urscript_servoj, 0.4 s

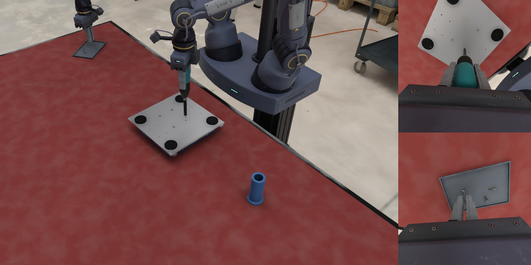R joints 28 48 -37 56 15 67 5, 449 -619 43, 0 2 -100, 87 50 1, 6. L joints -21 25 1 93 -20 71 -25, 452 110 199, 0 0 -100, -82 -57 0, 35. Torso joints 430. Base. Camera 1029 911 872, -46 -58 -67, -79 62 0
servoj([0.4863, 0.8368, -0.6389, 0.9812, 0.2677, 1.1674, 0.0906]) # right
rq_move(242) # right
servoj([-0.3628, 0.4391, 0.0193, 1.6206, -0.3554, 1.2336, -0.4430]) # left
rq_move(174) # left
set_torso([0.430])
set_base([0.000, 0.000, 0.0000])

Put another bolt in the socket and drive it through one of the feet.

servoj([0.4992, 0.8545, -0.6358, 0.9813, 0.2701, 1.1297, 0.0849]) # right
rq_move(237) # right
servoj([-0.3606, 0.4415, 0.0179, 1.6325, -0.3585, 1.2193, -0.4414]) # left
rq_move(252) # left
set_base([0.000, 0.000, -0.0001])
